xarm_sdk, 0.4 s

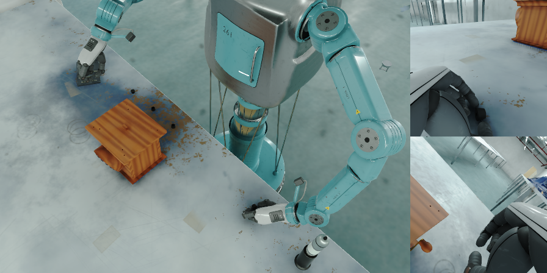R 515 -269 240, 18 4 -98, 97 18 18, 3, tips 18 34 107, 18 60 108, 6 44 74. L 355 331 -2, -13 -65 -75, -97 25 -4, 17, tips 18 -24 106, 17 -67 108, 6 -43 73. Base. Camera 802 579 1042, -40 -44 -80, -74 67 1
right.set_servo_cartesian([514.8, -269.2, 240.4, 169.4, -0.1, 100.7])
right.set_gripper_position(26)
right.move_thumb(17.8, 34.0, 106.6)
right.move_index(18.3, 60.3, 107.9)
right.move_middle(6.1, 43.5, 74.4)
left.set_servo_cartesian([355.1, 330.9, -1.7, -176.9, -41.6, -106.4])
left.set_gripper_position(147)
left.move_thumb(17.5, -23.8, 105.8)
left.move_index(17.4, -67.5, 107.8)
left.move_middle(6.4, -43.5, 72.8)
base.move(0.0, 0.0, 0.0)

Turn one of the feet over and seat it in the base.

right.set_servo_cartesian([514.8, -269.0, 240.4, 169.4, -0.1, 100.7])
right.set_gripper_position(23)
right.move_thumb(17.5, 34.3, 106.6)
right.move_index(18.1, 60.0, 107.7)
right.move_middle(6.0, 43.5, 74.5)
left.set_servo_cartesian([353.3, 331.9, -2.4, -177.5, -37.2, -106.2])
left.set_gripper_position(171)
left.move_thumb(15.6, -20.6, 106.9)
left.move_index(17.5, -67.8, 108.1)
left.move_middle(6.5, -43.5, 73.3)
